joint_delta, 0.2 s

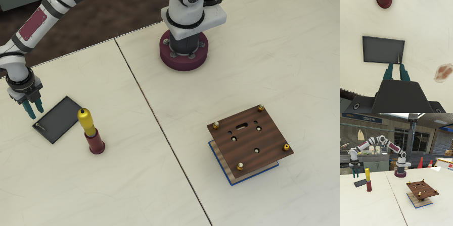R joints 83 53 69 -15 62 -126, 71 -529 79, 3 -9 -100, 44 -89 9, 19. Camera 719 -395 1005, -45 21 -87, 43 90 0

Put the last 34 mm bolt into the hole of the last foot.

R506562445509494498500
